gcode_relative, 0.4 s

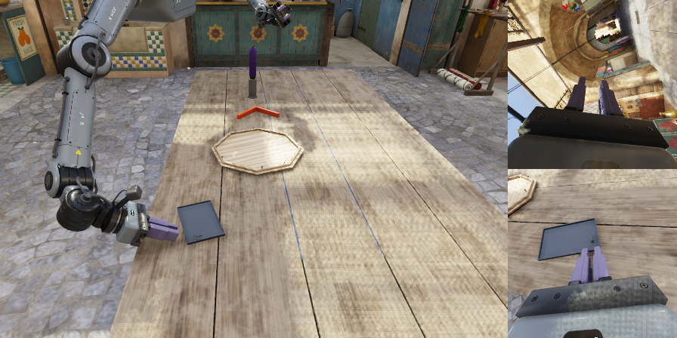R 253 -706 37, 73 40 -56, 49 -87 0, 10. L 426 166 411, 20 -96 21, 61 -5 -79, 27. Base. Camera 537 -1257 595, -13 83 -54, 99 16 1

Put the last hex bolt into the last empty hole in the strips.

T1 G91 G1 X6.2 Y2.8 Z-1.0 A-0.9 B-0.6 C0.5 S10.0
